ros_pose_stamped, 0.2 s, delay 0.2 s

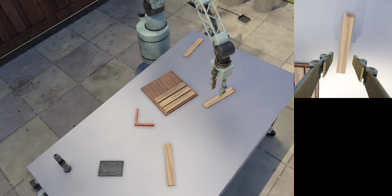R 112 -880 110, 0 0 -100, 17 -99 0, 64. Base. Camera -580 -1758 1404, 15 61 -78, 93 -36 -10
pose: {position: {x: 0.1123, y: -0.8801, z: 0.1099}, orientation: {x: 0.996, y: 0.085, z: -0.001, w: 0.001}}
gripper: {position: 0.0643}
base: {forward: 0.0000, left: 0.0000, turn_left: 0.000}

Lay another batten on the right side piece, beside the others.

pose: {position: {x: 0.1217, y: -0.8795, z: 0.0963}, orientation: {x: 0.996, y: 0.085, z: 0.000, w: 0.001}}
